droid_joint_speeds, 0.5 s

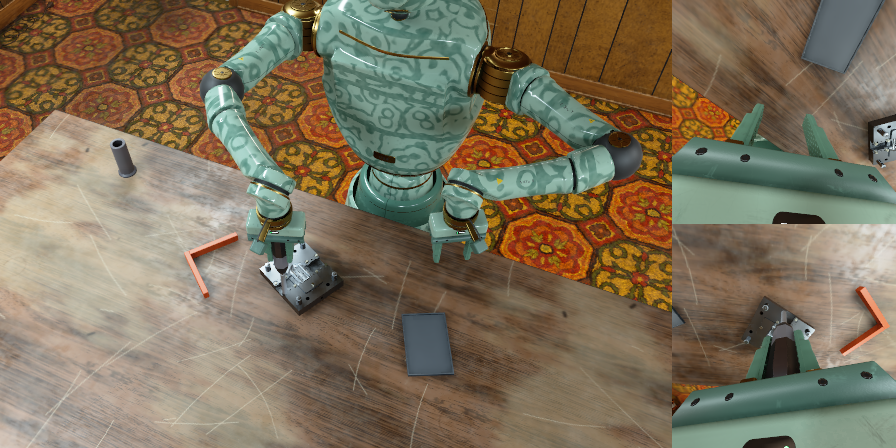R joints 108 12 -97 66 131 -105 68, 600 -60 161, 0 0 -100, 33 -94 0, 29. L joints 111 61 -105 125 119 -98 123, 427 260 122, 0 -1 -100, 51 -86 1, 56. Torso joints 236. Base. Camera 1304 407 1279, -57 -27 -77, -41 91 -2

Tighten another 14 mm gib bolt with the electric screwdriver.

[0.00, -0.01, 0.00, -0.01, 0.00, 0.00, -0.01, 0.83, 0.00, 0.00, 0.00, 0.00, 0.00, 0.00, 0.00, 0.49, 0.000, 0.000, 0.000, 0.000]
